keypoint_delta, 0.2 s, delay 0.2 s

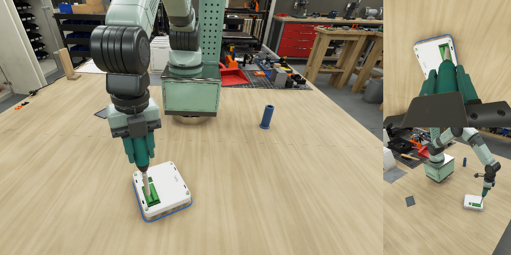R -109 305 337, 1 100 1, -92 1 -39, 34. Camera 534, 1 57 82, 100 -2 0

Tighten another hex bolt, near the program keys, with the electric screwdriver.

R496499487468500486530500512
